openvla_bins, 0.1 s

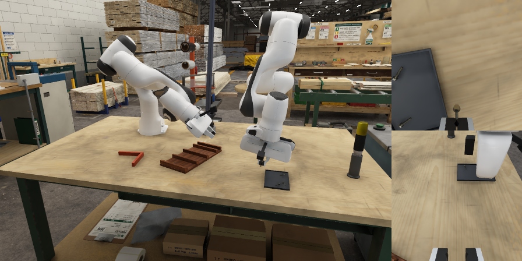R 73 16 1178, 76 65 0, -26 31 -92, 18. L 271 130 1079, -13 93 34, -90 -26 36, 2. Camera 538, -2 -95 -31

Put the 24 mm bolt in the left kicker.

128 128 128 128 128 128 57 117 123 134 125 148 148 1
